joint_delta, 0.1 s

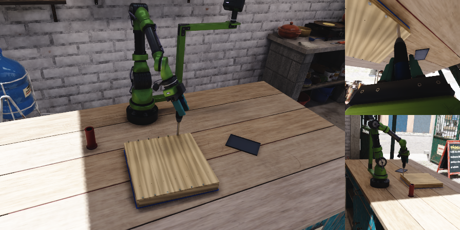R joints 6 -19 11 141 26 45 -78, 280 101 185, 36 36 -86, -70 71 0, 36. Camera 1088 -319 751, -76 35 -55, 39 92 5

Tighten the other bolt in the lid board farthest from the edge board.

R496504497508515486491464
